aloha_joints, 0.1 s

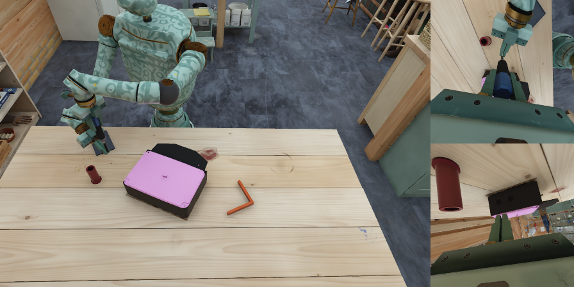R joints 39 4 -27 80 92 -88 148, 527 46 134, 8 84 -54, -100 9 0, 2. L joints 103 17 -83 78 137 -122 13, 531 62 312, -2 -3 -100, -100 2 2, 28. Torso joints 320. Base. Camera 974 799 1083, -59 -28 -76, -48 88 4
[1.797, 0.294, -1.447, 1.366, 2.383, -2.130, 0.230, 0.25, 0.689, 0.069, -0.470, 1.403, 1.601, -1.539, 2.592, 0.02, 0.320, 0.000, 0.000, 0.000]

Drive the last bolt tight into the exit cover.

[1.799, 0.295, -1.446, 1.369, 2.381, -2.129, 0.231, 0.00, 0.687, 0.070, -0.471, 1.404, 1.600, -1.539, 2.592, 0.03, 0.320, 0.000, 0.000, 0.000]
